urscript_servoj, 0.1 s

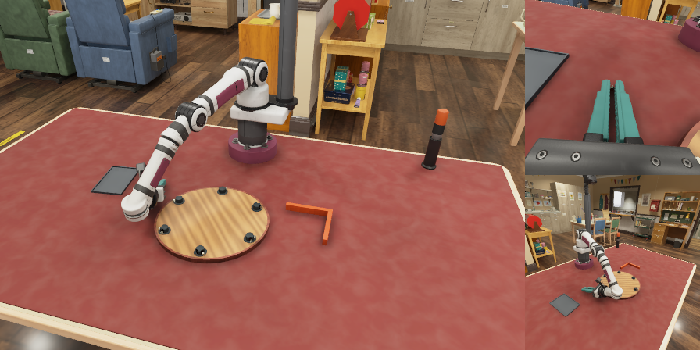R joints 17 92 38 -95 151 -89, 286 -212 12, -92 -23 -32, -25 97 0, 7. Camera 1225 368 724, -81 -22 -54, -27 96 1
servoj([0.2965, 1.6099, 0.6612, -1.6616, 2.6389, -1.5451])
rq_move(234)

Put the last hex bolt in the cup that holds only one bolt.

servoj([0.2966, 1.6119, 0.6596, -1.6576, 2.6357, -1.5423])
rq_move(255)
